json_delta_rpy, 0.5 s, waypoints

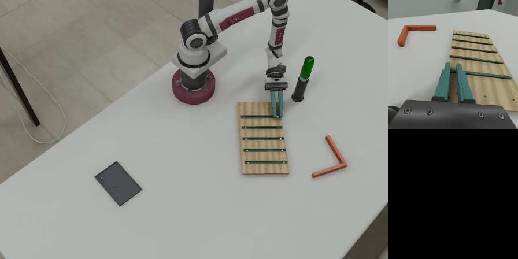R 329 119 29, 67 -62 -39, -68 -74 1, 13. Camera 769 -769 1345, -39 39 -83, 71 71 0

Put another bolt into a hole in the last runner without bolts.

{"arm": {"position": {"x": -1.0, "y": -0.2, "z": 5.3}, "rotation": {"roll": 0.1, "pitch": 0.1, "yaw": 0.1}}}
